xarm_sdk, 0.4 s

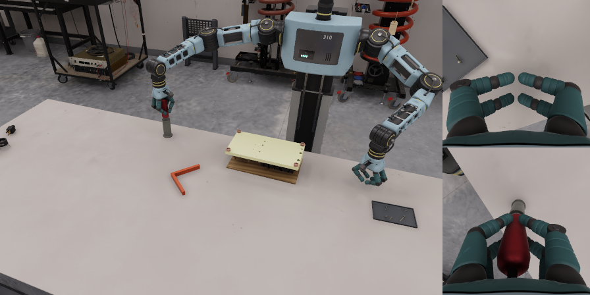R 398 -636 145, -6 4 -100, 91 -42 -7, 7, tips 20 -12 129, 19 11 128, -19 10 128, -19 -12 129. L 477 299 44, 2 -1 -100, -52 -85 0, 4, tips 19 10 109, 19 -10 109, -19 -10 109, -19 10 109. Base. Camera 1594 101 929, -76 -28 -59, -35 94 0
right.set_servo_cartesian([397.7, -635.8, 145.4, -175.9, -0.8, 65.1])
right.set_gripper_position(54)
right.move_thumb(19.8, -12.5, 129.2)
right.move_index(18.6, 10.8, 128.5)
right.move_middle(-18.6, 10.0, 128.2)
right.move_ring(-18.6, -12.0, 128.9)
left.set_servo_cartesian([477.4, 299.5, 44.1, -179.9, -1.5, -31.5])
left.set_gripper_position(30)
left.move_thumb(18.6, 10.1, 108.9)
left.move_index(18.6, -10.0, 109.0)
left.move_middle(-18.6, -10.5, 109.0)
left.move_ring(-18.6, 10.2, 109.0)
base.move(0.0, 0.0, 0.0)

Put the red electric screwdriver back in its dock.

right.set_servo_cartesian([398.2, -634.9, 145.3, -176.0, -0.9, 65.1])
right.set_gripper_position(238)
right.move_thumb(18.5, -25.9, 130.7)
right.move_index(18.6, 25.7, 130.1)
right.move_middle(-18.6, 25.8, 130.5)
right.move_ring(-18.6, -26.0, 130.2)
left.set_servo_cartesian([477.6, 299.5, 43.9, -180.0, -1.5, -31.5])
left.set_gripper_position(29)
left.move_thumb(18.6, 9.9, 109.3)
left.move_index(18.6, -10.1, 108.9)
left.move_middle(-18.6, -10.4, 109.2)
left.move_ring(-18.6, 11.0, 109.1)
